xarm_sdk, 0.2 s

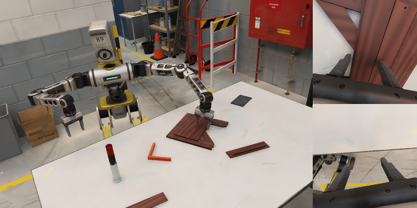R 401 -271 136, 0 0 -100, 48 -88 0, 76. L 483 495 37, -10 -10 -99, -70 -70 15, 68. Base. Camera 1775 8 982, -86 14 -49, 22 97 -11
right.set_servo_cartesian([400.9, -270.8, 136.5, 180.0, 0.3, 28.4])
right.set_gripper_position(588)
left.set_servo_cartesian([482.8, 494.8, 37.3, 171.6, 0.0, -44.8])
left.set_gripper_position(528)
base.move(0.0, 0.0, 0.0)

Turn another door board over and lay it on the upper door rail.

right.set_servo_cartesian([401.0, -270.7, 136.5, 180.0, 0.2, 28.4])
left.set_servo_cartesian([479.1, 485.4, 59.4, 172.1, -0.1, -44.8])
left.set_gripper_position(590)
base.move(0.0, 0.1, 0.0)
